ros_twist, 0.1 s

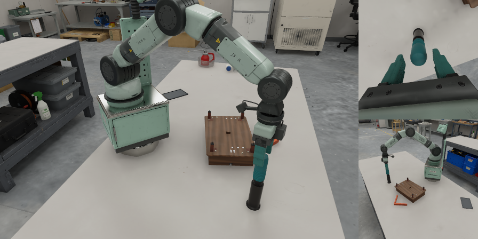R 529 230 221, 2 1 -100, -46 89 0, 60. Camera 920 -245 697, -76 39 -52, 46 89 -2

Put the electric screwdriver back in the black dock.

twist: {linear: {x: -0.003, y: 0.002, z: 0.116}, angular: {x: 0.00, y: 0.00, z: 0.00}}
gripper: {position: 0.060}
